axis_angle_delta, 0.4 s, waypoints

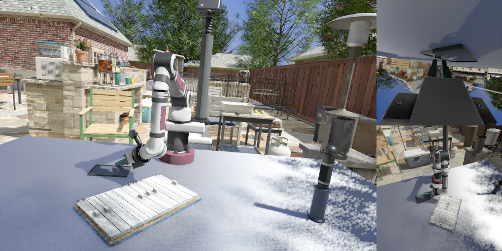R 181 -216 26, -55 -67 -50, 77 -64 0, 11. Camera 1064 57 396, -98 -1 -21, -3 100 7

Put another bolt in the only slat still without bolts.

position: 0.2 -0.2 -0.6; rotation: -0.01 0.00 -1.00 4.8
